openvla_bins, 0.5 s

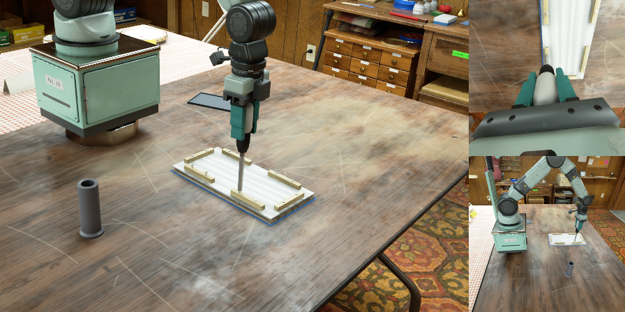R 20 -54 1147, -5 89 45, 56 -35 75, 35. Camera 655, 5 -89 -46

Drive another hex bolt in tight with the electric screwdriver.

126 130 129 128 128 128 67
